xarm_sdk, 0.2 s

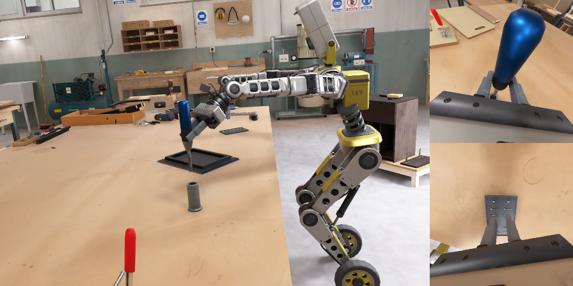R 570 -289 94, 0 0 -100, 70 -72 0, 20. L 575 737 247, 65 54 -54, 64 -77 0, 35. Base. Camera 317 1846 521, 15 -95 -26, -99 -13 -8
right.set_servo_cartesian([570.3, -288.8, 93.7, 180.0, 0.3, 44.2])
right.set_gripper_position(151)
left.set_servo_cartesian([575.4, 736.5, 246.8, -179.8, -57.5, 39.6])
left.set_gripper_position(267)
base.move(0.0, 0.0, 0.0)

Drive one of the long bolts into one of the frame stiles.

right.set_servo_cartesian([568.9, -289.1, 87.7, 180.0, 0.3, 61.7])
right.set_gripper_position(102)
left.set_servo_cartesian([575.1, 736.1, 248.3, -180.0, -57.7, 39.8])
left.set_gripper_position(190)
